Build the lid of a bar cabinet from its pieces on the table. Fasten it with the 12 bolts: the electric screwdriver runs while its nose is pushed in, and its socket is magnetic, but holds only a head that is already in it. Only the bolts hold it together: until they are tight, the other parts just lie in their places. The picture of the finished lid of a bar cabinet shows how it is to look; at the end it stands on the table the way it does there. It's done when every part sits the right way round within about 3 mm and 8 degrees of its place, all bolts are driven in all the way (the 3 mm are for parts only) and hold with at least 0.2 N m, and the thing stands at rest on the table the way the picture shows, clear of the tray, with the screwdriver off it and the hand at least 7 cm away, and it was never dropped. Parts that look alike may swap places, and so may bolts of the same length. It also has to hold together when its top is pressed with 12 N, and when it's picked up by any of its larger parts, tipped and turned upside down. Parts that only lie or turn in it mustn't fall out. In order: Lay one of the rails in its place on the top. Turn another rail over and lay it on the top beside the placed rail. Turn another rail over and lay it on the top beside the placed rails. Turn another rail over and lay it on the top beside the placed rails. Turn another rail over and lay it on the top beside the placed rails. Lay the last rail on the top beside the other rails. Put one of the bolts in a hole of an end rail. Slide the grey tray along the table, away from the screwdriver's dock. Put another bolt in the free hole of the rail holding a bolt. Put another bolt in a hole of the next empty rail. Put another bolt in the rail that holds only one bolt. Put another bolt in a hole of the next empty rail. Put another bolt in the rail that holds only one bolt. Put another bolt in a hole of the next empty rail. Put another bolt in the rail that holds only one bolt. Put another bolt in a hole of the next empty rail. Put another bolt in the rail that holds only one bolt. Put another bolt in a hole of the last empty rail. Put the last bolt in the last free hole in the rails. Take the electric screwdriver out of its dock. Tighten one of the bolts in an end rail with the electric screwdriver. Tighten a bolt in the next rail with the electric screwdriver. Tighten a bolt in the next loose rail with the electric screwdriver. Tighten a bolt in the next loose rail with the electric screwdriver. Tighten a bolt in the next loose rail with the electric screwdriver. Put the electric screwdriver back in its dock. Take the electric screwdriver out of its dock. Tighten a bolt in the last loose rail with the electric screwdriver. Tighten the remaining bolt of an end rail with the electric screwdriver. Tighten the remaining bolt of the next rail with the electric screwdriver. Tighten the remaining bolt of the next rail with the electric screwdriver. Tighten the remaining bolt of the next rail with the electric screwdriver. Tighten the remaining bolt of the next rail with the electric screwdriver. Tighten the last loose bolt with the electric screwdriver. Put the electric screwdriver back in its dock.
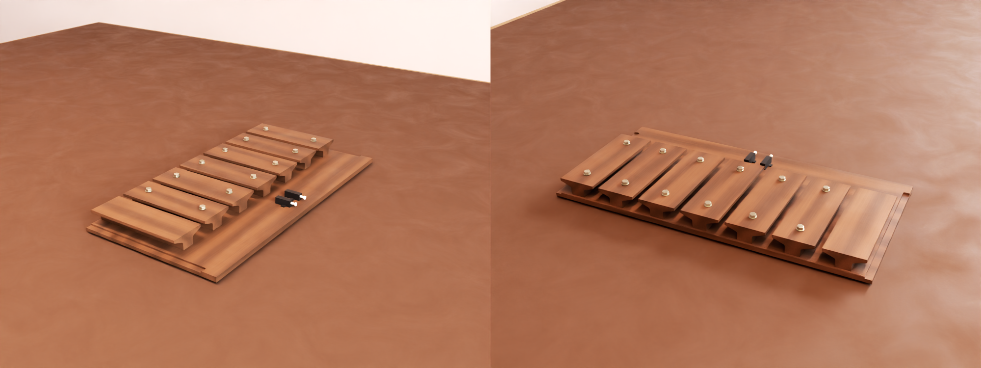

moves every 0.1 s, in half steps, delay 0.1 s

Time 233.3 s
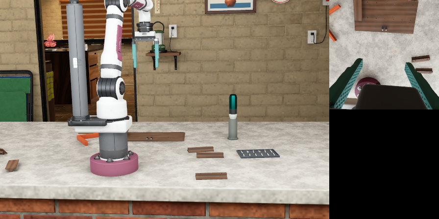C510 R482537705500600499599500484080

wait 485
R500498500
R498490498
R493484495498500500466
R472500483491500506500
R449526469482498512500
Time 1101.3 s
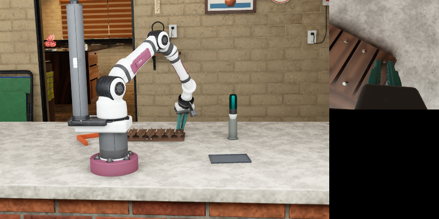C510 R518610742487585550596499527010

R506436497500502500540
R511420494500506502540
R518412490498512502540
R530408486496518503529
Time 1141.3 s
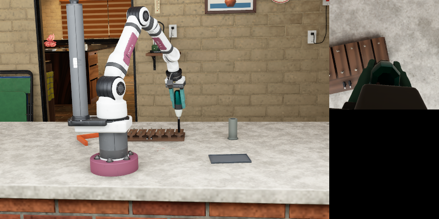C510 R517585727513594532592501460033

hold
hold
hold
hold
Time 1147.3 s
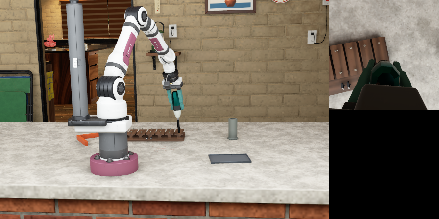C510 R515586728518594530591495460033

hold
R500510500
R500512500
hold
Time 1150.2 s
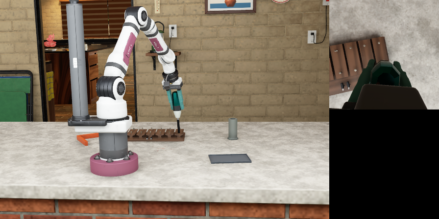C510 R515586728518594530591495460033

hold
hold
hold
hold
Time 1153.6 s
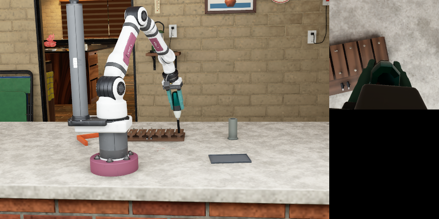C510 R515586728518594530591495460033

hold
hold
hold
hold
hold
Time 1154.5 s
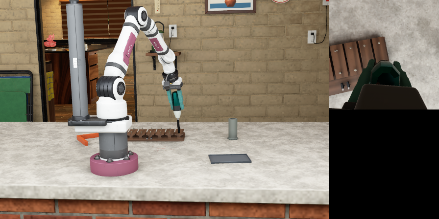C510 R515586728518594530591495460033

hold
hold
hold
hold
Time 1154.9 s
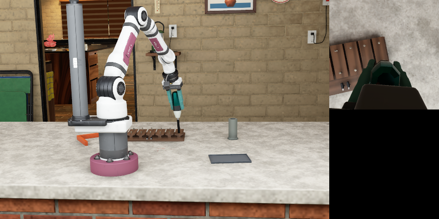C510 R515586728518594530591495460033

hold
hold
hold
hold
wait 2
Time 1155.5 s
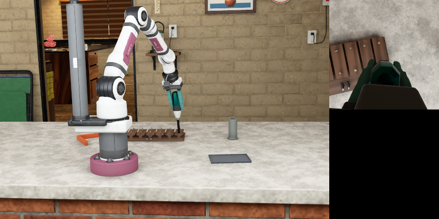C510 R515586728518594530591495460033

hold
hold
hold
hold
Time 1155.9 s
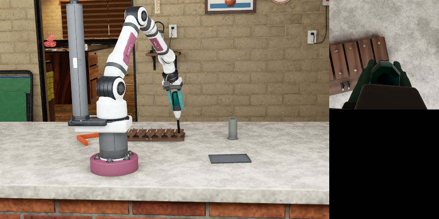C510 R515586728518594530591495460033

hold
hold
hold
hold
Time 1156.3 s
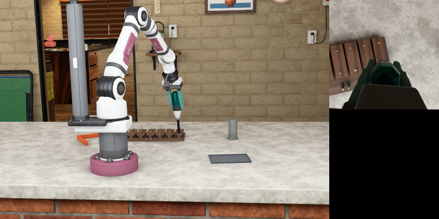C510 R515586728518594530591495460033

hold
hold
hold
hold
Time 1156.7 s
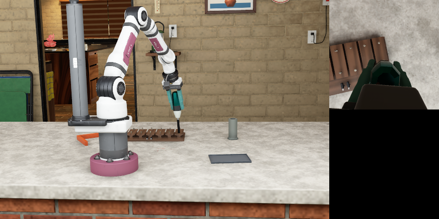C510 R515586728518594530591495460033

hold
hold
hold
hold
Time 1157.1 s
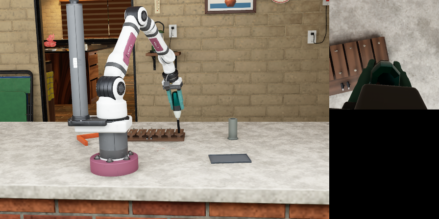C510 R515586728518594530591495460033

hold
hold
hold
hold
hold
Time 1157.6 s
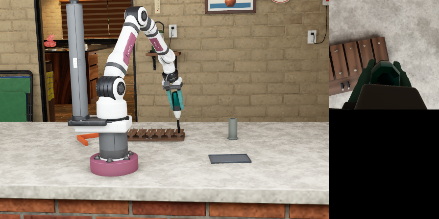C510 R515586728518594530591495460033

hold
hold
hold
hold
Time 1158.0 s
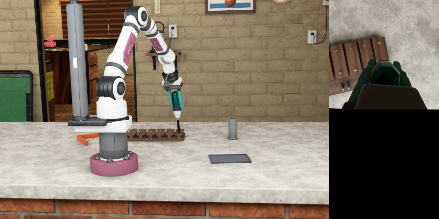C510 R515586728518594530591495460033

hold
hold
R500512500
R500506502
R500500502
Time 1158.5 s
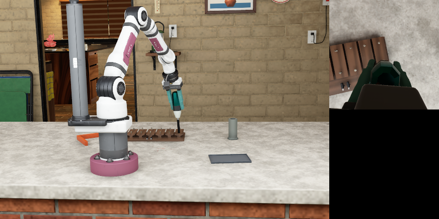C510 R515586728518593530591495460033

R498496502
R496498501501500496500
R492502500500500492500
R488504500500500488500
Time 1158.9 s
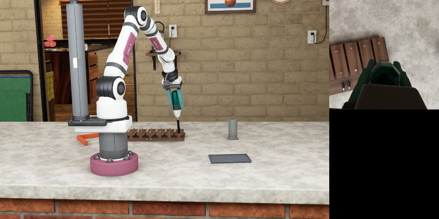C510 R514585728520593530591493460033

R482504500499500486500
R478504500499500484500
R478508500499500484500
R478508500497500484500
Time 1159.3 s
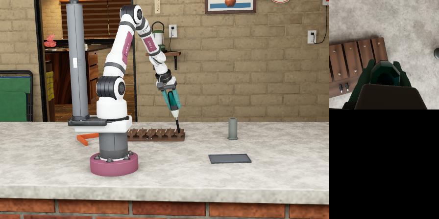C510 R512585728531590530590483459033

R476508501497500486500
R476510501497500486500
R477508498498498488500
R483508497498498492500
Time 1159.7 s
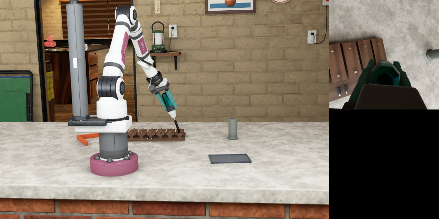C510 R507586729546584528585467460033

R489500496500500498500
R493494497500502500500
R496484499
R498478500500502502500
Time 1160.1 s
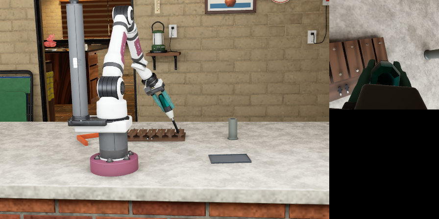C510 R505585728548583528584465460033

R502478500500502508500
R506480499501504514500
R508482498503506518500
R510484500504508520500
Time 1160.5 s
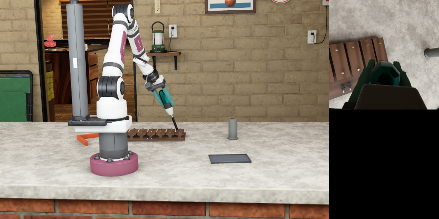C510 R505581728542586528586471458033

R510488500504508520500
R510490500504508522500
R510492498504508522500
R509496496504508522500
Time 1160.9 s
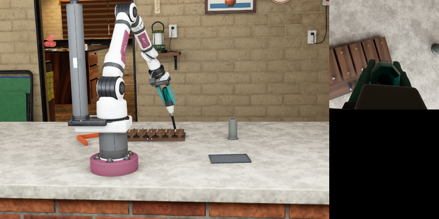C510 R507580728530591528586487452033

R507496496504506520500
R506498499503506516500
R504500499500504510500
R502502500501502506500
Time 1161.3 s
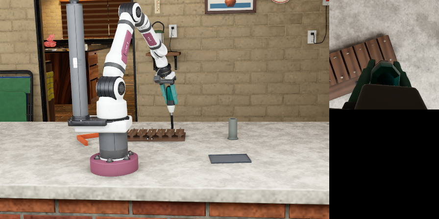C510 R509580727519594529585499447033

hold
hold
hold
hold
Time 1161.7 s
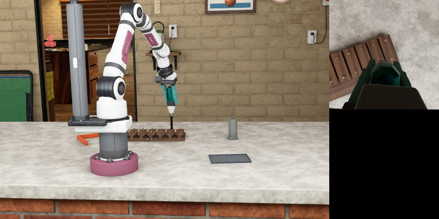C510 R509580727517594530585501447033

hold
hold
hold
hold
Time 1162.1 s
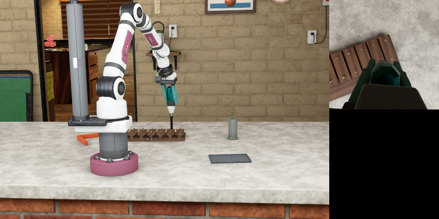C510 R509580727517594530585501447033

hold
hold
hold
hold
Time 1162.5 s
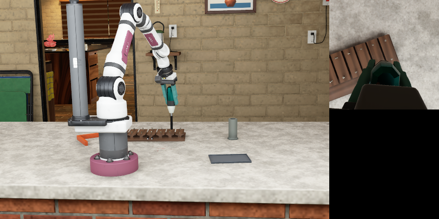C510 R509580727518594530585501447033

hold
hold
hold
hold
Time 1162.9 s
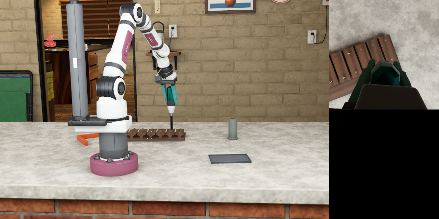C510 R509580727518594530585501447033

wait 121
R498500500
R494500501
R492502502
R493502504
R493502504
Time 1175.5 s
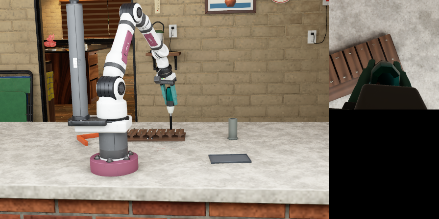C510 R508581728518594529585501447033

R494502503
R496504501
R496504501
R498502498
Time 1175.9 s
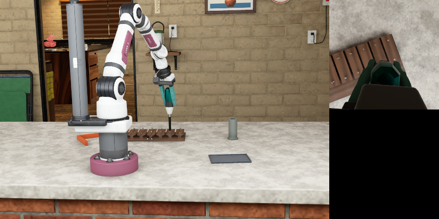C510 R507582728518594530585501447033

R500502498
hold
R500500500
R498500500
